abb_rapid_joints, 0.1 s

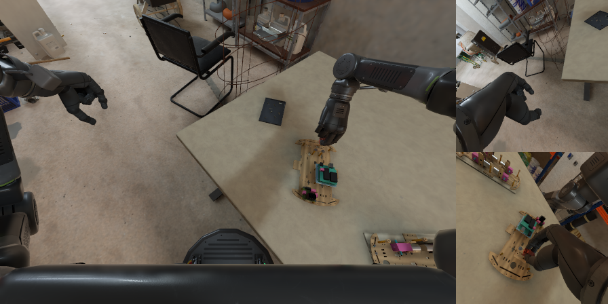R joints 96 42 -117 65 124 -99 -147, 453 -334 87, 1 0 -100, -97 26 -1, 6, tips 16 35 124, 23 57 125, 6 57 125, -10 43 56, -22 42 51. L joints 35 45 6 126 57 -112 17, 413 330 257, 0 0 -100, -99 17 0, 23, tips 15 -21 124, 16 -74 126, 6 -44 74, -10 -41 66, -21 -39 60. Torso joints 271. Base. Head 0 55. Camera 92 0 586, 53 0 -85, 0 -100 0
T_ROB_R: MoveAbsJ [95.8,41.6,-116.8,65.0,123.5,-98.9,-147.3], vmax, fine, tool0;
T_ROB_R: g_MoveTo 6.4;
T_ROB_R: Set_thumb [16.0,35.4,124.3];
T_ROB_R: Set_index [23.1,56.8,125.2];
T_ROB_R: Set_middle [6.1,56.8,125.3];
T_ROB_R: Set_ring [-10.0,43.0,56.0];
T_ROB_R: Set_little [-21.7,41.7,51.1];
T_ROB_L: MoveAbsJ [35.2,45.3,6.2,126.0,57.2,-111.5,17.3], vmax, fine, tool0;
T_ROB_L: g_MoveTo 23.0;
T_ROB_L: Set_thumb [15.0,-20.7,124.2];
T_ROB_L: Set_index [15.5,-73.6,125.9];
T_ROB_L: Set_middle [6.3,-43.8,73.8];
T_ROB_L: Set_ring [-9.6,-40.5,65.8];
T_ROB_L: Set_little [-21.3,-39.3,59.8];
Set_torso [271.0];
Set_base [0.0,0.0,0.0];
Set_head [0.1,54.9];

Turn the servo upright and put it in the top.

T_ROB_R: MoveAbsJ [96.4,45.1,-116.0,70.2,121.8,-94.5,-147.2], vmax, fine, tool0;
T_ROB_R: g_MoveTo 0.0;
T_ROB_R: Set_thumb [17.0,52.4,118.3];
T_ROB_R: Set_index [21.4,46.6,121.2];
T_ROB_R: Set_middle [5.4,49.5,121.3];
T_ROB_R: Set_ring [-10.1,43.2,55.7];
T_ROB_R: Set_little [-21.4,41.7,51.1];
T_ROB_L: MoveAbsJ [35.2,45.3,6.2,126.1,57.2,-111.6,17.4], vmax, fine, tool0;
T_ROB_L: g_MoveTo 23.2;
T_ROB_L: Set_thumb [15.0,-20.8,124.2];
T_ROB_L: Set_index [15.5,-73.5,125.9];
T_ROB_L: Set_middle [6.3,-44.0,73.6];
T_ROB_L: Set_ring [-9.6,-40.2,65.5];
T_ROB_L: Set_little [-21.2,-39.3,59.8];
Set_base [-0.1,0.1,0.0];
